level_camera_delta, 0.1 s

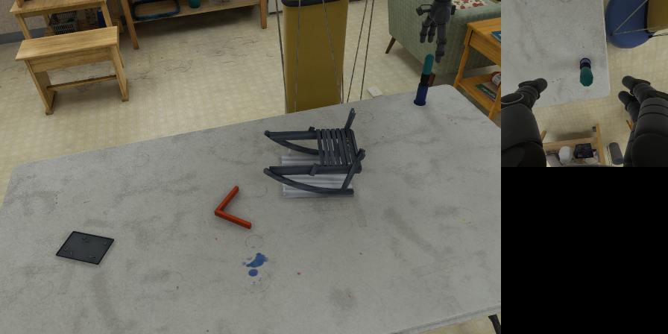R 629 789 1513, 0 100 -1, 3 1 100, 133, tips 0 -79 177, 15 77 178, -15 76 178. Base. Camera 1038, -5 66 75, 100 7 0

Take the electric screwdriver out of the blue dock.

R502533502499500501485t500506500i500489500m500489500 B500500500
